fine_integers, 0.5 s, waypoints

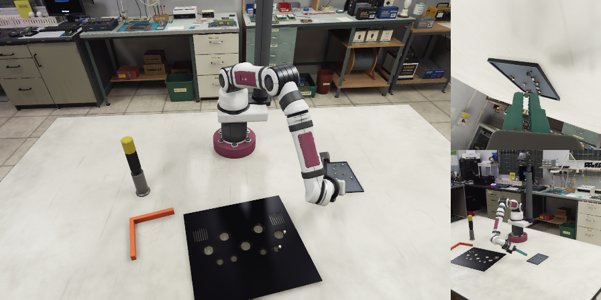R 284 309 57, -65 52 -55, -45 -85 -28, 6. Camera 883 -28 675, -78 -1 -62, 2 100 -3
28379,30948,5685,-23882,4029,11342,612

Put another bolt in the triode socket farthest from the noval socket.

33496,19737,7212,-23897,-1961,6797,12
